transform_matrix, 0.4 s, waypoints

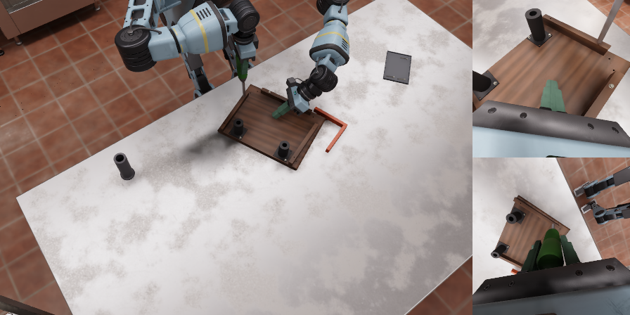R 415 -154 969, -1 0 -100, -94 33 1, 36. L 543 -93 792, -24 -69 -69, -81 53 -25, 0. Base. Camera 1117 -696 1961, -39 29 -88, 59 81 1
right matrix: -0.335 -0.942 -0.005 0.415 -0.942 0.335 0.000 -0.154 0.002 0.005 -1.000 0.969; gripper: 0.036
left matrix: -0.539 -0.809 -0.236 0.543 -0.496 0.531 -0.687 -0.093 0.681 -0.253 -0.687 0.792; gripper: 0.000
base: 0.000 0.000 0.000

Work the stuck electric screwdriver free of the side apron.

right matrix: -0.038 -0.999 -0.010 0.420 -0.999 0.038 0.000 -0.152 0.001 0.010 -1.000 0.968
left matrix: -0.538 -0.809 -0.239 0.542 -0.519 0.541 -0.662 -0.091 0.664 -0.232 -0.711 0.775
